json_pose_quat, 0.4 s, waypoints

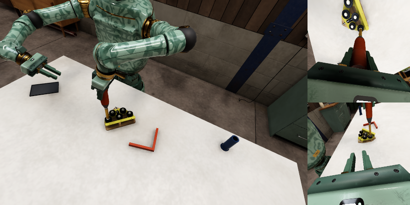R 534 -74 198, -28 86 -42, 95 30 -2, 22. L 536 217 236, 5 -22 -97, 98 18 1, 36. Base. Camera 851 551 711, -63 -20 -75, -44 88 14
{"right": {"position": [0.534, -0.074, 0.198], "rotation": [0.438, -0.503, -0.678, -0.310], "gripper": 0.022}, "left": {"position": [0.536, 0.217, 0.236], "rotation": [0.090, 0.637, 0.762, -0.071], "gripper": 0.036}, "base": [0.000, 0.000, 0.000]}

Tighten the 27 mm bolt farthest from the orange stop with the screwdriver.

{"left": {"position": [0.535, 0.216, 0.230], "gripper": 0.027}}
